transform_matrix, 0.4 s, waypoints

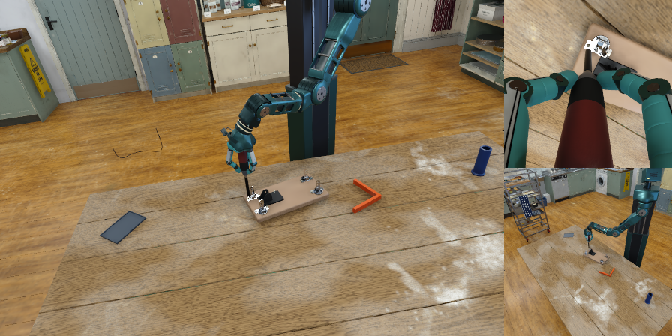R 49 -548 175, -2 -1 -100, 43 90 -2, 24, tips 0 -21 152, 17 10 151, -18 10 152. Base. Camera 897 -1123 870, -67 48 -56, 64 76 -11
matrix: -0.904 0.428 -0.023 0.049 0.428 0.904 -0.009 -0.548 0.017 -0.018 -1.000 0.175; gripper: 0.024; thumb: 0.000 -0.021 0.152; index: 0.017 0.010 0.151; middle: -0.018 0.010 0.152
base: 0.000 0.000 0.000

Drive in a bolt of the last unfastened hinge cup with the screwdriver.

matrix: -0.905 0.425 -0.029 0.042 0.425 0.905 -0.008 -0.548 0.023 -0.019 -1.000 0.166; gripper: 0.009; thumb: 0.000 0.001 0.140; index: -0.008 -0.007 0.134; middle: 0.009 -0.006 0.134
